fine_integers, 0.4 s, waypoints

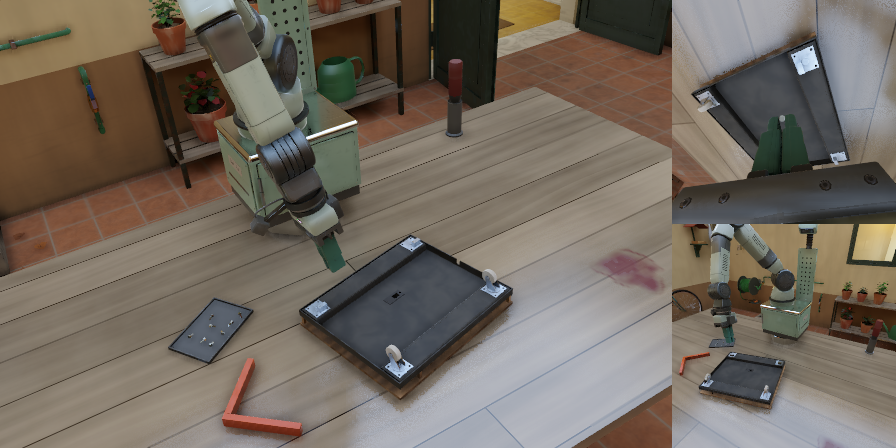R 393 -103 158, 14 21 -97, -99 1 -14, 6. Camera 1191 -469 869, -73 35 -58, 48 87 -9
39301,-10259,15833,-20518,20318,708,599

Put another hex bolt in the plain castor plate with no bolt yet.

46065,4318,13994,-23576,20796,-2863,0
